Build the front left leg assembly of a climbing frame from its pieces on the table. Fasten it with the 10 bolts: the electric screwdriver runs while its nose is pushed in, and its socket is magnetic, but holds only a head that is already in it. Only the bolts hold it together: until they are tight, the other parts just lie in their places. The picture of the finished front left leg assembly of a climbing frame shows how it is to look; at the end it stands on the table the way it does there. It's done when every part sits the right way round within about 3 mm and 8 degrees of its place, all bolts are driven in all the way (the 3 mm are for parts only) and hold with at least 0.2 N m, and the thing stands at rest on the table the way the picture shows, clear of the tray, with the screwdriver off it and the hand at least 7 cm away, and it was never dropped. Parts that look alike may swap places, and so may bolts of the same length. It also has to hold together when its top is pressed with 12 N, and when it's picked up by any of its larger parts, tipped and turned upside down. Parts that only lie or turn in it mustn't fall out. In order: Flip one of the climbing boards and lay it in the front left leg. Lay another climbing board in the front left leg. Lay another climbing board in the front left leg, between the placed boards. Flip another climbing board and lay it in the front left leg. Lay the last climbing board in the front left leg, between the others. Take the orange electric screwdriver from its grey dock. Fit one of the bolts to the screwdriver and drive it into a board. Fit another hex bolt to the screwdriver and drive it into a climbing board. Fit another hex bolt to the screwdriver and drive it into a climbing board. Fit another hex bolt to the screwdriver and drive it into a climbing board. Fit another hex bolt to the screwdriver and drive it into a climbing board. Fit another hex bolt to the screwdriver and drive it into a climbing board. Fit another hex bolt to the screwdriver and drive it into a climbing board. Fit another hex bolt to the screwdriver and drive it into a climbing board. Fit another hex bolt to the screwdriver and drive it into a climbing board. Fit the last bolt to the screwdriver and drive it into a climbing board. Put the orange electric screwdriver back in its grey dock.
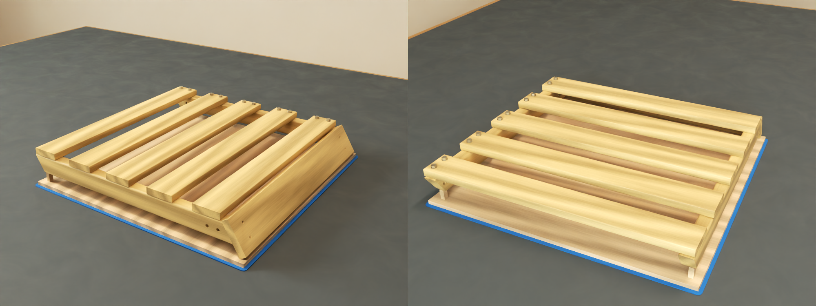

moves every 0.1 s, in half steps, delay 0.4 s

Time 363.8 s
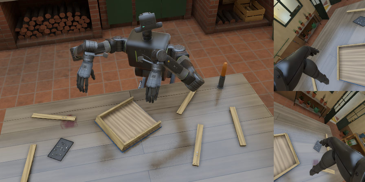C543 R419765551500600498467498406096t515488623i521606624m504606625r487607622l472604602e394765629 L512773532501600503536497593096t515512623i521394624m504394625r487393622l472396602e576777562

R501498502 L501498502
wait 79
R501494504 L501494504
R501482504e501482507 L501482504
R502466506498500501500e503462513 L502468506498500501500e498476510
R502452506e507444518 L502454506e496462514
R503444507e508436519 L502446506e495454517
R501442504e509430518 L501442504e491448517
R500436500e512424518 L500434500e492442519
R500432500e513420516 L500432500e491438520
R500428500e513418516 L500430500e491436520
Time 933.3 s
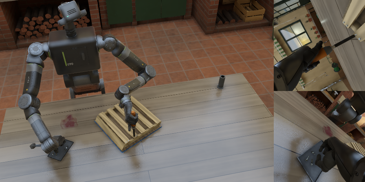C543 R368847500499600508495492600002t517535606i518560608m507543574r490540566l478539559e332783533 L496801503586530459546488588000t566404578i521470573m506472562r489473555l472460570e506799611

hold
hold
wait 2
L498498501
L498504501
L497510503
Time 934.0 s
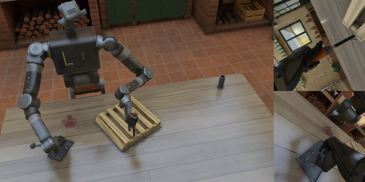C543 R368847500499600508495492600002t517535606i518560608m507543574r490540566l478539559e332783533 L496801503586530459546488588000t566404578i521470573m506472562r489473555l472460570e502803612

L497512503
L498516501
hold
L500512503
L500512503
L500512503
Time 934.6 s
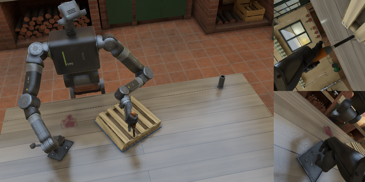C543 R368847500499600508495492600002t517535606i518560608m507543574r490540566l478539559e332783533 L496803503586530459546489588000t566404578i521470573m506472562r489473555l472460570e502804613

L501514502
L503514503
hold
hold
hold
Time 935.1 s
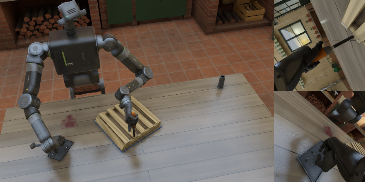C543 R368847500499600508495492600002t517535606i518560608m507543574r490540566l478539559e333783533 L496803503586531459546489588000t566404578i521470573m506472562r489473555l472460570e502804613

hold
hold
hold
hold
hold
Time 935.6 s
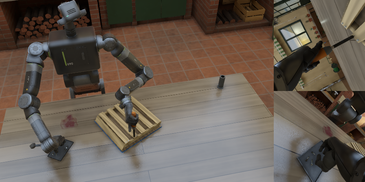C543 R368847500499600508495492600002t517535606i518560608m507543574r490540566l478539559e333783533 L497803503586531459546489588000t565404578i521470573m506472562r489473555l472460570e502804613

hold
hold
hold
hold
hold
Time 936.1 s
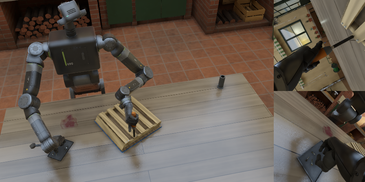C543 R368847500499600508495492600002t517535606i518560608m507543574r490540566l478539559e332783533 L497804503586531459546489588000t565404578i521470573m506472562r489473555l472460570e502804613

hold
L500512503
hold
hold
hold
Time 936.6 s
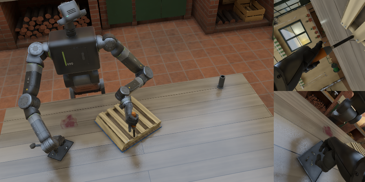C543 R368847500499600508495492600002t517535606i518560608m507543574r490540566l478539559e332783533 L497804503586531459546489588000t565404578i521470573m506472562r489473555l472460570e502804613

hold
hold
hold
hold
L501512502
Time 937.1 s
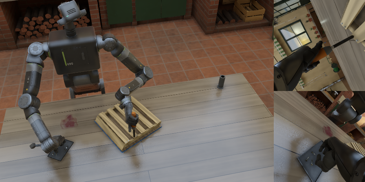C543 R368847500499600508495492600002t517535606i518560608m507543574r490540566l478539559e332783533 L497804504586531459546489588000t565404578i521470573m506472562r489473555l472460570e502804613

hold
hold
hold
hold
hold
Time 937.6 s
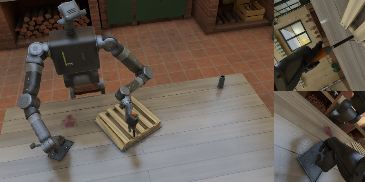C543 R368847500499600508495492600002t517535606i518560608m507543574r490540566l478539559e332783533 L497804503586531459546489588000t565404578i521470573m506472562r489473555l472460570e502804614

hold
L500512503
hold
hold
hold
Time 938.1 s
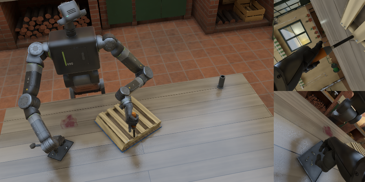C543 R368847500499600508495492600002t517535606i518560608m507543574r490540566l478539559e332783533 L497804503586531459546489588000t565404578i521470573m506472562r489473555l472460570e502804614

hold
hold
hold
hold
L500512503
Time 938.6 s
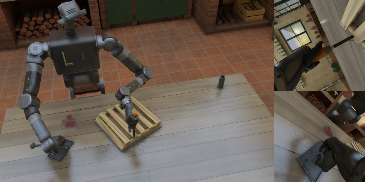C543 R368847500499600508495492600002t517535606i518560608m507543574r490540566l478539559e332783533 L497804504586531459546489588000t565404578i521470573m506472562r489473555l472460570e502804614

hold
hold
hold
L500512500l500500498
Lr500499496
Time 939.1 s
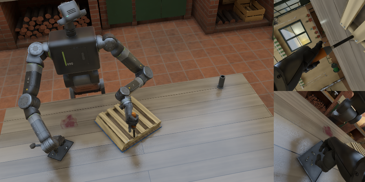C543 R368847500499600508495492600002t517535606i518560608m507543574r490540566l478539559e332783533 L497805504586531459546489588000t565404578i521470573m506472562r489473555l472460570e502804614

hold
hold
hold
hold
hold
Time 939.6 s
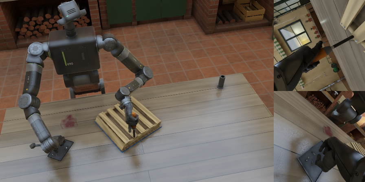C543 R368847500499600507495492600002t517535606i518560608m507543574r490540566l478539559e332783533 L497805503586531459546489588000t565404578i521470572m506472561r489473555l472460570e501804614

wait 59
R497502500 L500510503
R492506499 L500508503
R487512500 L497502503
R484518500 L497494503
R484520500 L496490501
R489516499 L497484503
R494510499 L497474503
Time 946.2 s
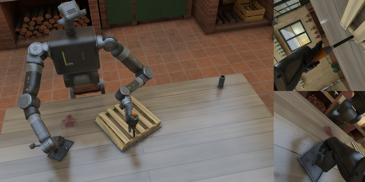C543 R367847500499600508495492600002t517535606i518560608m507543574r490540566l478539559e332783533 L497805503586531459546489588000t565404578i521470572m506472561r489473555l472460570e502804614

R497504503 L498462504
L497464503
L497470503
L498478501
hold
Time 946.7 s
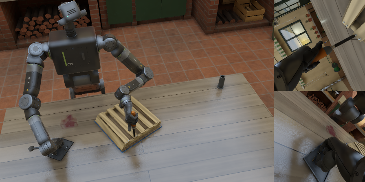C543 R365852500499600508495492600002t517535606i518560608m507543574r490540566l478539559e333784533 L496801503586530459546488588000t566404578i521470573m506472561r489473555l472460570e502803612

L498496501
hold
Rt500499501
hold
R498500501
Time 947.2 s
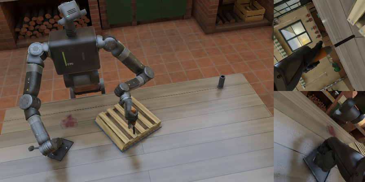C543 R365852500499600508495492600002t517535606i518560608m507543574r490540566l478539559e332784533 L496796504586530459546488588000t566404578i521470573m506472561r489473555l472460570e503802610

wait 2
R498502501
hold
R498500501t500501501i500498500
Rt500501499i500498499
Rt500504498i501496498m500500497r500500497l501501498
Rt500505497i501494497l501501497
Rm500500497r500500497
Rt500503499m500500497r500500497l500500498
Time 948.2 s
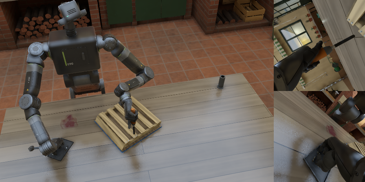C543 R365852500499600507495492600001t518535606i518560608m507543574r490540566l478539559e333784533 L496796504586530459546488588000t566404578i521470573m506472561r489473555l472460570e503802610

Rm500500497r500500497l500500498
Rt500503500i500498500m500500497r500500497l500500498
Rt501504499i501497500m500500497r500500497l501501498
Rm500500497l500501498
Rt501501500i500499500m500500497r500501497l500501498
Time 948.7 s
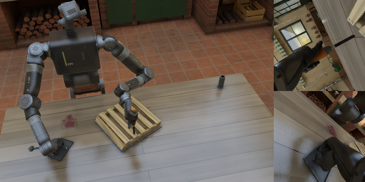C543 R365852500499600508495492600000t518539604i519554605m507543570r490540562l479540556e333784533 L496796503586530459546488588000t566404578i521470573m506472561r489473555l472460570e503802610

Rt501503499i500497499
Rt500504498i500496498m500501498l500501498
R498500501t500505498r499501499
Ri501495498m500501499
Rr499502499
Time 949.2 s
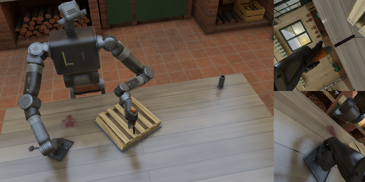C543 R365852500499600508495492600000t518540605i520554607m507543565r491541558l479541553e333784533 L496796504586530459546488588000t566404578i521470573m506472561r489473555l472460570e503802610

R498502501t500502500i500497499r500501500l500500501
Rm500500502r500500502l500499502
R498500501t500502499m500500503
Rr500499502l501499502
hold
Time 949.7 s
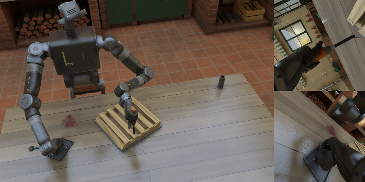C543 R365852500499600508495492600000t518541605i519554607m507545563r490542556l478542551e333784533 L496796504586530459546488588000t566404578i521470573m506472561r489473555l472460570e503802610

Rr500500501
Rm500499501
hold
hold
Re506520511
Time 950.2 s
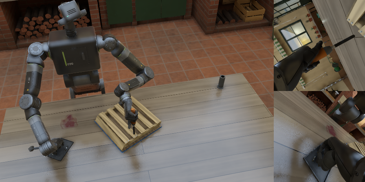C543 R365852500499600508495492600000t518540605i519554607m507545566r490542559l479541554e333784533 L496796503586530459546488588000t566404578i521470573m506472561r489473555l472460570e503802610

hold
hold
hold
hold
hold
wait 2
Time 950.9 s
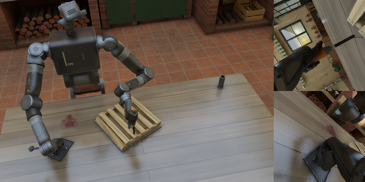C543 R365852500499600508495492600000t518540605i519554607m507544567r490542559l479541554e334787534 L496796504586530459546488588000t566404578i521470573m506472561r489473555l472460570e503802610

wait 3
Le513484497
Le532464492
Le542450489
Le543446486
Le540446486
Le534448485
hold
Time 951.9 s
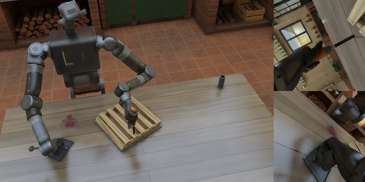C543 R365852500499600508495492600000t517540605i519554607m507544567r490542559l479541554e334786534 L496796504586530459546488588000t566404578i521470573m506472561r489473555l472460570e506799610

hold
Ri501497498
Rt501502500
hold
hold
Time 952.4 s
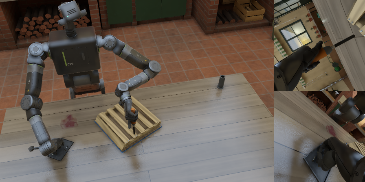C543 R365852500499600508495492600000t517540605i519554607m507544567r490542559l479541554e334786534 L496796504586530459546488588000t566404578i521470573m506472561r489473555l472460570e515787607

hold
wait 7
R497496503
R497492503
R498488501500502500500
R500484500499508498500e488492497
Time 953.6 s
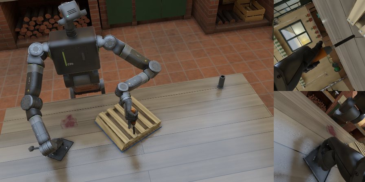C543 R365852500499600508495492600000t518540605i519554607m507544567r490542559l479541554e334786534 L496796504586530459546488588000t566404578i521470573m506472561r489473555l472460570e515787607

R500482500500522497500t500503499i500496498
R498484501501538494500m500501499r500500499l500500499
R500488503504556492500t500504498i501495497m500501498
R500490503505566491500t500505498i501494497m500501498r500501498l500501498e445516518
R500492503508572491500m500500498r500501498
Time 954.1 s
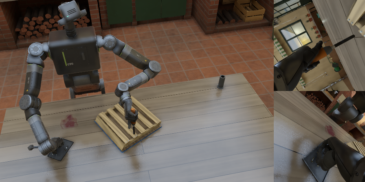C543 R365850499500600507499493600000t518541605i519554607m507544567r490542559l479541554e332786534 L496796503586530459546488588000t566404578i521470573m506472561r489473555l472460570e515787607

R500492503508572491500m500500498
R501492502510572490500r500501499
R503494503511572491500l500500499
R503494503514572492500 L498494501
R500494503514570492500 L496488501
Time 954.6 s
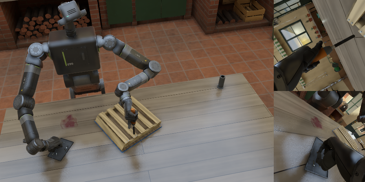C543 R366847498510599509549487586000t518541606i519553608m507545564r490543557l478541552e321789538 L496796503586530459546488588000t566404578i521470573m506472561r489473555l472460570e515787607

R500494503517570492500r500500499 L487478500
R500494503519570492500 L472470500500502503500
R501494502519570492500 L443470497498504507500e482510465
R500494503521570491500 L417476495496506511500
R501494504524568486500 L396488491494508518500
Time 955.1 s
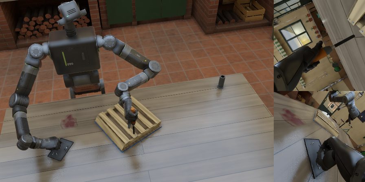C543 R367846497523597509589475538000t518541606i519553608m507545563r490543556l478541551e307797550 L496795503586530459546488588000t566404578i521470573m506472561r489473555l472460570e515787606

R501496504526564482500 L387498493490512523500
R502500506529562479500 L384508496488514527500
R503502507532560477500 L382514497488518530500e448542480
R505502506536556474500 L385518497489518532500
R504502505540556473500 L381520495488518533500
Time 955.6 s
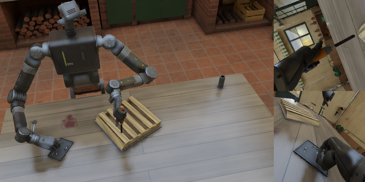C543 R366845496538592510590466474000t518541606i519553608m507545563r490543556l478541551e297803566 L477790502581536454551496586000t566404578i521470573m506472561r489473555l472460570e508791598

R505502503541554475500 L381524493489518532500
R507502505545552477500 L382528490488518530500e438540493
R507502505547546475500 L390536488487518531500
R505502506548542477500 L398548487488518533500
R504500505539532482500 L409560488489518532500
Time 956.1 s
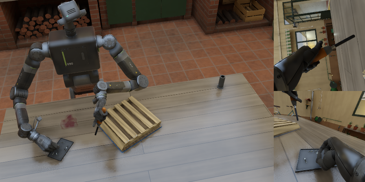C543 R366846497562578511555467424000t518541606i519553608m507545563r490543556l478541551e294808580 L446796500561550438561520577000t566404578i521470573m506472561r489473555l472460570e493803592

R505500503530524486500 L416568488488516530500e453532528
R503500500518512493500 L427568489490514523500
R503498500 L438558490493512516500
L459538494498506510500
R503498500500500500500 L478522498
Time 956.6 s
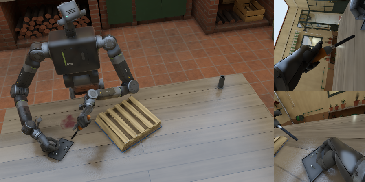C543 R366847499580559511519493402000t518541606i519553608m507545563r490543556l478541551e292809587 L418808496536556426563544564000t566404578i521470573m506472561r489473555l472460570e477813594

L492506499
hold
hold
R501498502
hold
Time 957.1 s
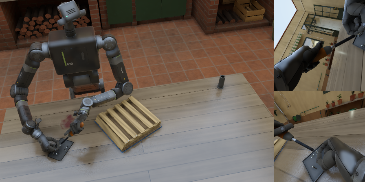C543 R366848499581557512515499401000t518541606i519553608m507545563r490543556l478541551e292809587 L405820494526556421562553558000t566404578i521470573m506472561r489473555l472460570e467818598

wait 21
L501500502
L501502502
L498504501
L496502501
L496502501
hold
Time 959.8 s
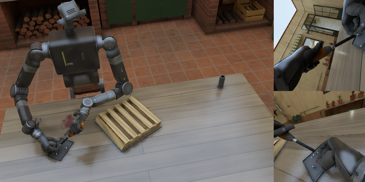C543 R366848499581557512515499401000t518541606i519553608m507545563r490543556l478541551e292809587 L405820494526556421562553558000t566404578i521470573m506472561r489473555l472460570e467819598

hold
hold
hold
hold
hold
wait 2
